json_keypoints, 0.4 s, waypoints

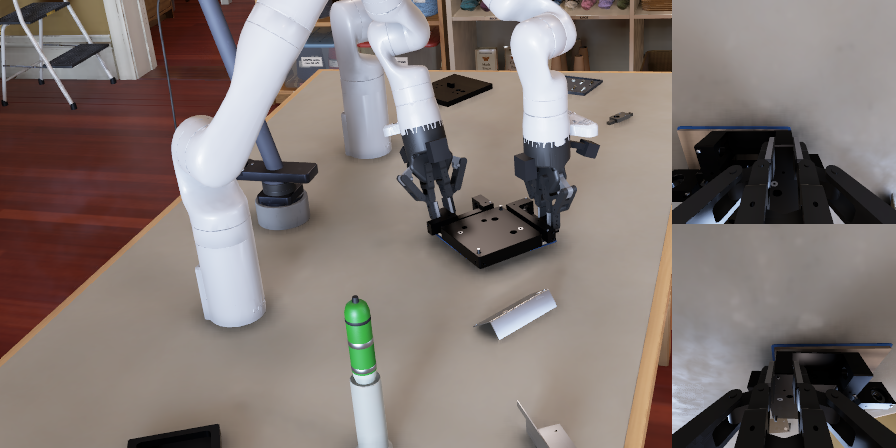R 315 -12 51, 24 -24 -94, 72 70 1, 18. L 505 -20 51, 0 0 -100, 70 -71 0, 18. Camera 810 -1582 851, -36 82 -44, 93 35 -12
{"right": {"points": [285.8, 17.3, 163.5, 301.3, -25.0, 50.7, 328.6, 1.6, 50.9]}, "left": {"points": [505.1, -20.6, 170.9, 518.7, -33.6, 50.9, 492.0, -6.6, 51.0]}}

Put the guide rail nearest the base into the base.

{"right": {"points": [287.3, 17.8, 160.9, 309.7, -18.7, 48.3, 324.1, -4.4, 48.4]}, "left": {"points": [504.1, -19.7, 168.2, 510.8, -26.7, 48.2, 496.6, -12.2, 48.3]}}
